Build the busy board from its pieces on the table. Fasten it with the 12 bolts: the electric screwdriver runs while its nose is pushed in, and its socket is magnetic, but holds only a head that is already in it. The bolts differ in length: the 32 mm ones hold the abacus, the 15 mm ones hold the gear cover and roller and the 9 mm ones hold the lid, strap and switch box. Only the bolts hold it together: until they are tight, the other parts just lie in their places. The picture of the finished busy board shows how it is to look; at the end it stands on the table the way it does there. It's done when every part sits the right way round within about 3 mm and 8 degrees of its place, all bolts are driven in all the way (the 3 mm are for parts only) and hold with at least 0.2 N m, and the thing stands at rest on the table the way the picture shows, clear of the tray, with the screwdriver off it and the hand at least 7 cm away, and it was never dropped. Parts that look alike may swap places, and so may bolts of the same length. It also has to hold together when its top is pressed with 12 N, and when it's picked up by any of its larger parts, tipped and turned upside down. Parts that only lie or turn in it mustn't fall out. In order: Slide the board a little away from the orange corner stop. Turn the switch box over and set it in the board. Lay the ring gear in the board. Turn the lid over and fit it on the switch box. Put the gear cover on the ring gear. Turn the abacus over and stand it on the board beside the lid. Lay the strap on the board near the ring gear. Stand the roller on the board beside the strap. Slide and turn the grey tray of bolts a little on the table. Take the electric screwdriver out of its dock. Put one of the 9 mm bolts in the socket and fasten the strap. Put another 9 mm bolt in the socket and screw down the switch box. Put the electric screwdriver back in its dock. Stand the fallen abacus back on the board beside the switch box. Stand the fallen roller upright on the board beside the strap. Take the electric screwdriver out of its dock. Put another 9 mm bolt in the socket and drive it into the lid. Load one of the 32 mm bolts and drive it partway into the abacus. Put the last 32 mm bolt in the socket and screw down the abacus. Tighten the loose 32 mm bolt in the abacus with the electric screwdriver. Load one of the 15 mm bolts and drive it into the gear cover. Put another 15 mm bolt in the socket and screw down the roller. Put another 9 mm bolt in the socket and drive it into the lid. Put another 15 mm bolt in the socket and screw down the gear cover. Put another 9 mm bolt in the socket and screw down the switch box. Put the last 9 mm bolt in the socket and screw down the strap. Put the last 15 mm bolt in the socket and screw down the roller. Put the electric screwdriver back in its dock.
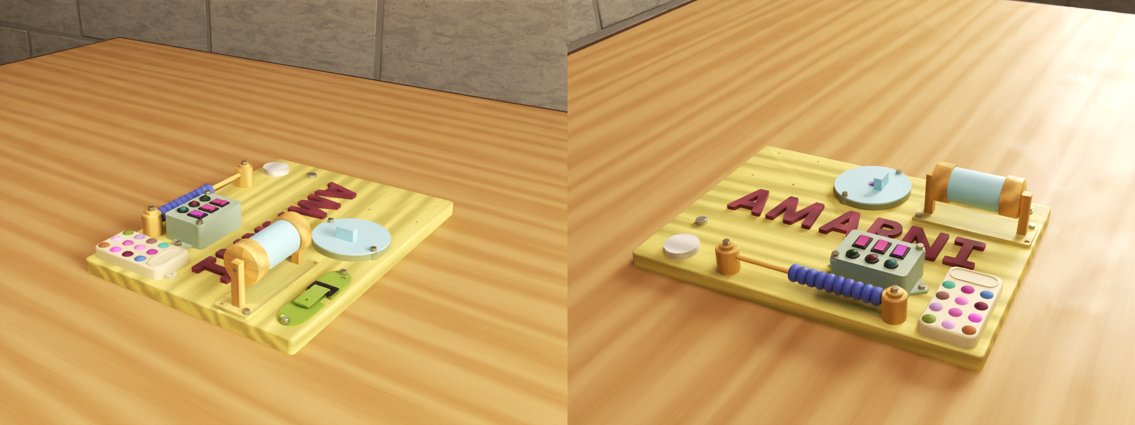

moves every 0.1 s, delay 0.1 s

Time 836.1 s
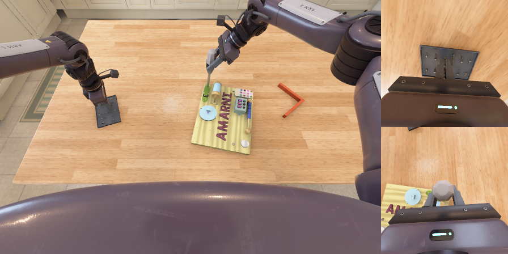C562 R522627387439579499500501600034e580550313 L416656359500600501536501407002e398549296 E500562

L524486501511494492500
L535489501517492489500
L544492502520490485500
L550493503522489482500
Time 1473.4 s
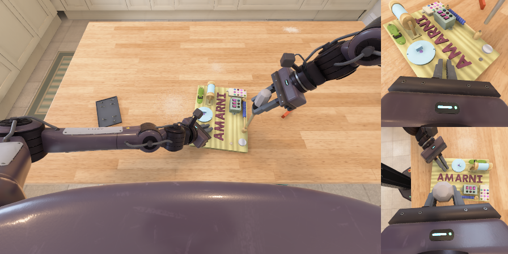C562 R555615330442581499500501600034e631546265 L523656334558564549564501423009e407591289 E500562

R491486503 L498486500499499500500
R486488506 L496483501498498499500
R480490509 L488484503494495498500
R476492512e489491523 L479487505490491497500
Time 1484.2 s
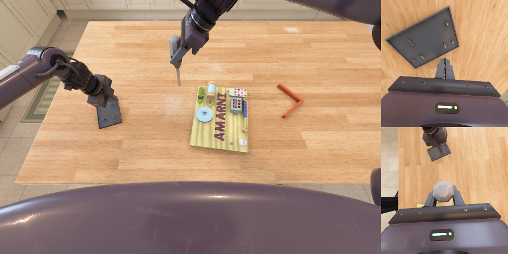C562 R490597363442581499500501600034e584534310 L425652362516594529519468593002e385569276 E500562

L536494501524525502500
L536494500524524504500
L536494500525523506500
L537494499526522507500
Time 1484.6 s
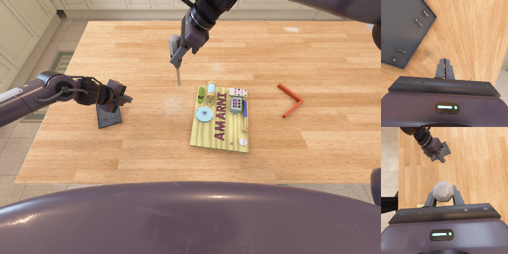C562 R490597363442581499500501600034e584534310 L441650364529581551551442563002e381569268 E500562

L537494498527521508500
L535495498527519509500
L534495499528517510500
L535494499529515512500
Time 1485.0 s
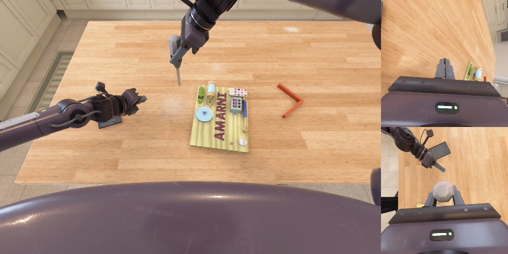C562 R490597363442581499500501600034e584534310 L456648364539561569573434518002e381573266 E500562

L535494498529513513500
L536494498529512513500e517524514
L536493498530510514500
L535491498531508515500
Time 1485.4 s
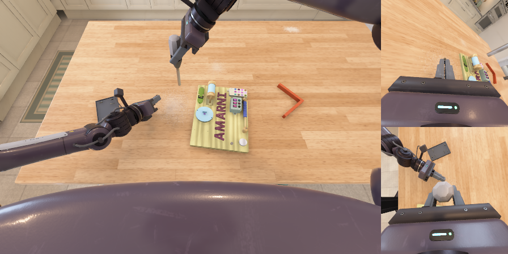C562 R490597364442581499500501600034e584534310 L472645363546537581583450475002e386581269 E500562

L533492497530506515500
L530493496527504514500
L526494496523502511500
L519496498517501508500
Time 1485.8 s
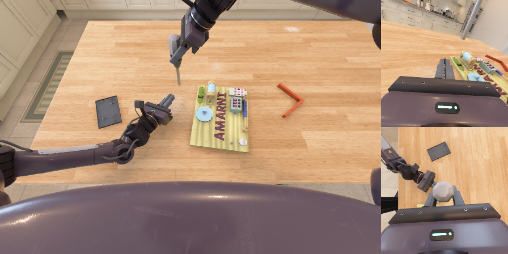C562 R490597363442581499500501600034e584534310 L486641362549511586587486452002e397593274 E500562

L511497499510501505500
L504498499
hold
hold
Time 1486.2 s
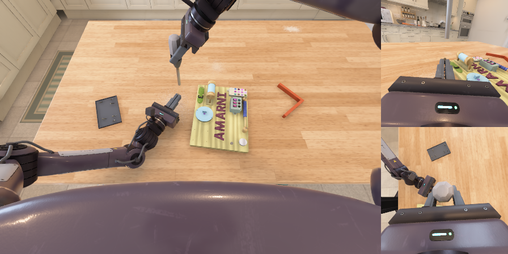C562 R490597363442581499500501600034e584534310 L492640362550500587587501450002e402598276 E500562

hold
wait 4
L501499499501500500509
L502499500
L502500502
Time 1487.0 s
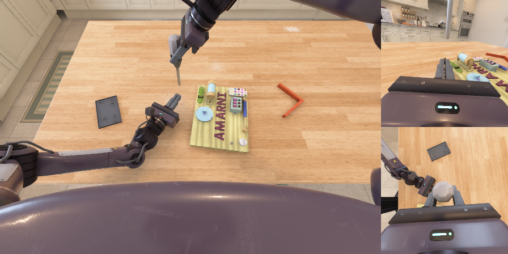C562 R490597363442581499500501600034e584534310 L492640362550500587587501450002e403598276 E500562

L503500504
L504499505500499501509
L504499504
L502499502500500500500
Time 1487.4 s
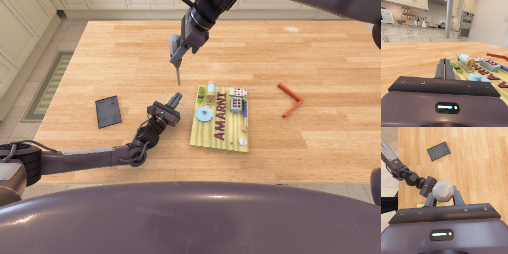C562 R490597363442581499500501600034e584534310 L493641364549500587587502451002e404599277 E500562

L501499500500500500509
hold
hold
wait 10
R501500499
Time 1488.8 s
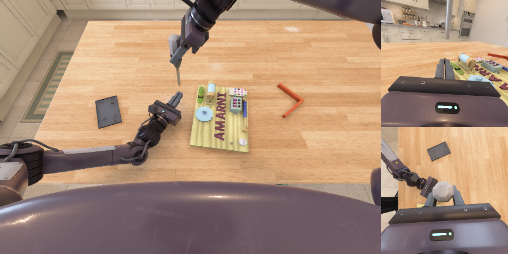C562 R490597363442581499500501600034e584534310 L493641365549500587587502451003e404599277 E500562

R500503499
R500507498
R501511499
R502513499
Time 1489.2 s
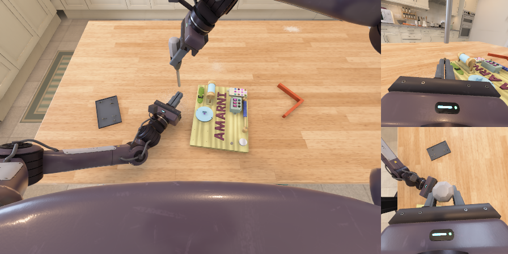C562 R490599363442581499500501600034e584535310 L493641365549500587587502451003e405599277 E500562

R501511499
R501507499
R501504498
R501502498
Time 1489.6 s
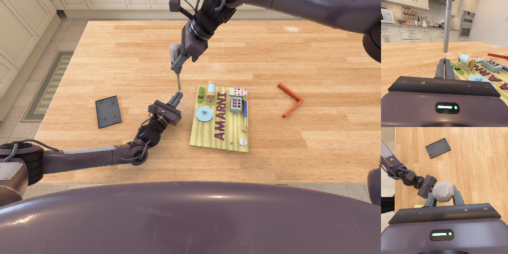C562 R490604364442581499500501600034e584537311 L493641365549500587587502451003e404599277 E500562

R501500499
hold
hold
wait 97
R500500497
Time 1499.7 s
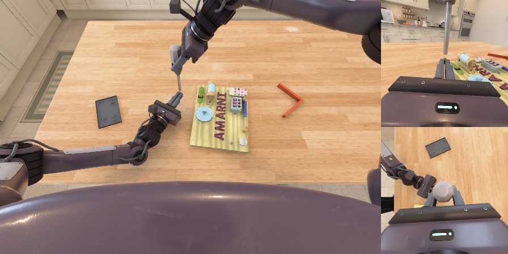C562 R490605364442581499500501600034e584538311 L493641365549500587587502451003e404599277 E500562

R499502496
R499503496
R500502497
R500502498
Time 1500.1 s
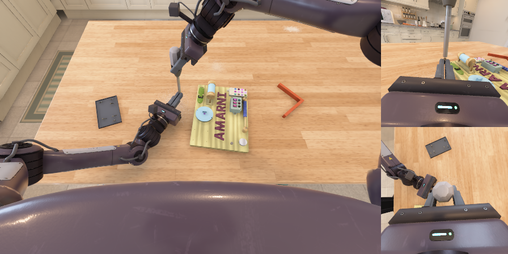C562 R490606363442581499500501600034e584539311 L493641365549500587587502451003e404599277 E500562

R501502499
R501502499e497499501
R501503499
hold
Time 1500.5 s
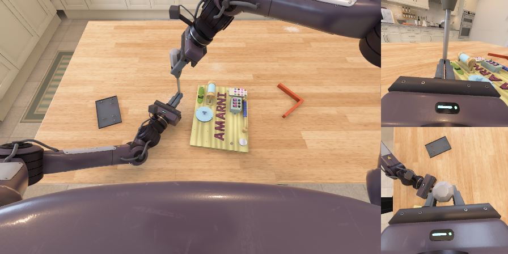C562 R490608363442581499500501600034e584539311 L493641365549500587587502451003e404599277 E500562

hold
R502498498
R502495499
L500497499
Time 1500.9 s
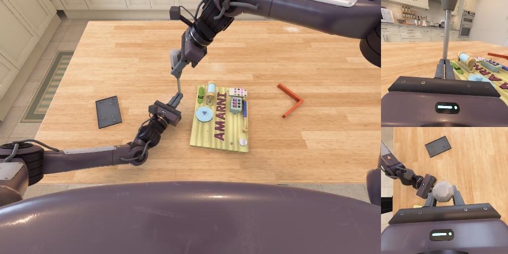C562 R490608363442581499500501600034e584539311 L493641365549500587587502451003e405599277 E500562

R501497500
hold
R500500499
R500503499
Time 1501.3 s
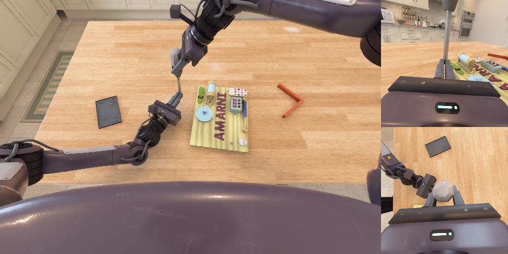C562 R490608363442581499500501600034e584539311 L493641365549500587587502451003e405599277 E500562

R501505499
R501506498
R501506498
R501506498
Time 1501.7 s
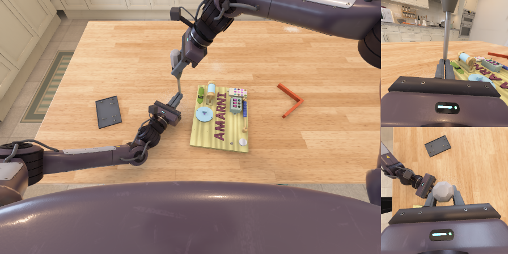C562 R490609363442581499500501600034e584540311 L493642365549501587587502451003e404599277 E500562

hold
R501502498 L501496499501500499509
R500499498
R500497498
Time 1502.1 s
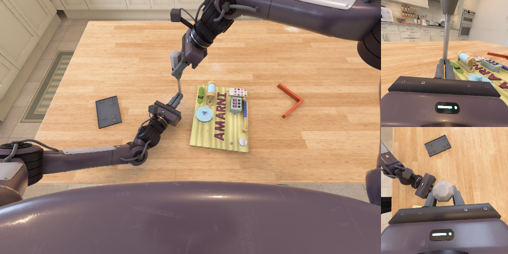C562 R490610363442581499500501600034e584540311 L493641365549501587587501451003e404599277 E500562

R500497498
R500498498 L500498499
hold
hold
hold
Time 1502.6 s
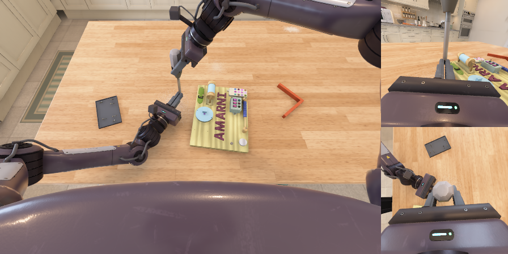C562 R490608363442581500500500600034e584539311 L493641365549500587587501451003e404599277 E500562

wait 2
L500499499501500500500
hold
R501499499
hold
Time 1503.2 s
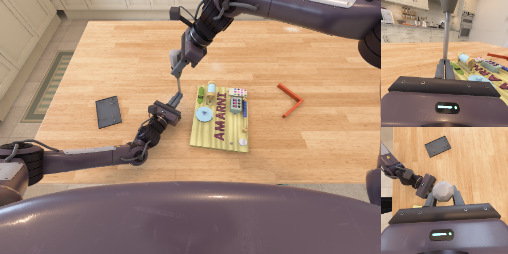C562 R490609363442581499500500600034e584540311 L493641365549499587587502451003e405599277 E500562

L501499499500500500514
L501499499500500500513
hold
hold
hold
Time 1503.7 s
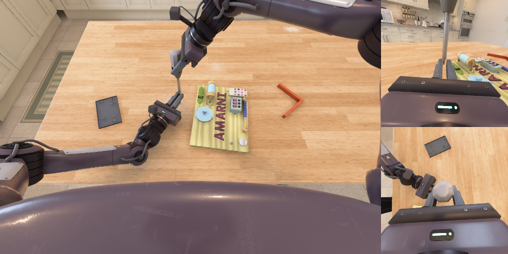C562 R490609364442581500500500600034e584540311 L493641365549500587587501451016e405599277 E500562

hold
hold
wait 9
R501497498
R501495498
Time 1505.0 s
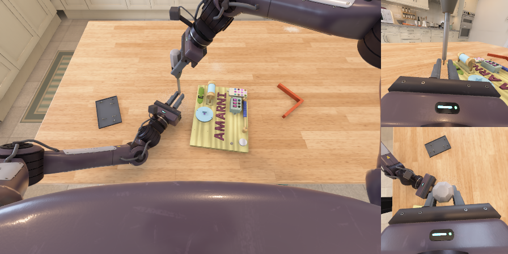C562 R490609363442581499500501600034e583540311 L493641365549500587587501451016e405599277 E500562

R501491499
R501487499
R500486499
R500488499
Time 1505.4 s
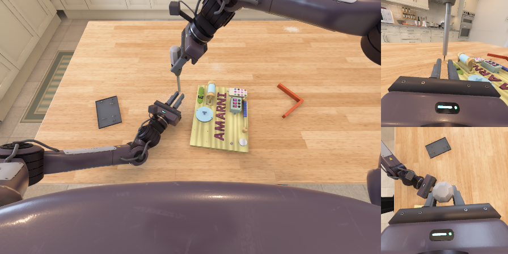C562 R490605363442581499500501600034e584538311 L493641365549500587587501451016e405599277 E500562

R501492499
hold
hold
hold
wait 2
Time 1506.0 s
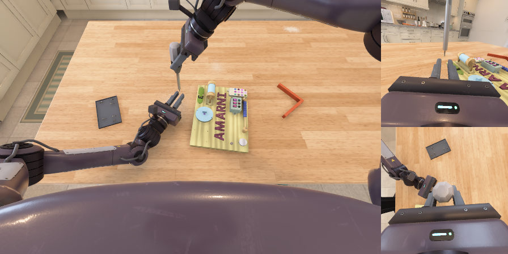C562 R490603364442581499500501600034e584537311 L493641365549500587587501451016e405599277 E500562

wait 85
R501498498
R505499496
R511501492
R520503487
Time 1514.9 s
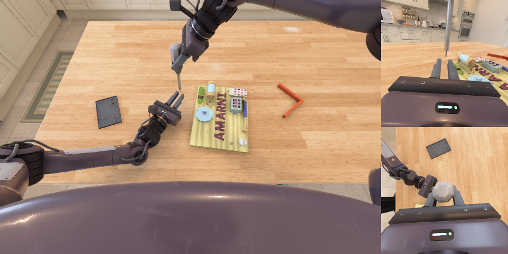C562 R491603363442581499500501600034e585537310 L493641365549500587587501451016e405599277 E500562

R529504482e527501488
R535505479
R538506477
R539508477
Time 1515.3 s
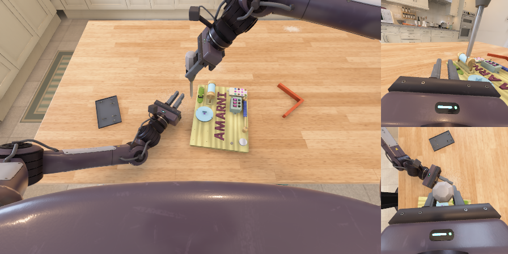C562 R504605355442581500500500600034e597538305 L493640365549500587587501451016e404599277 E500562

R538510477
R533512480
R526514484e519505484
R517517490
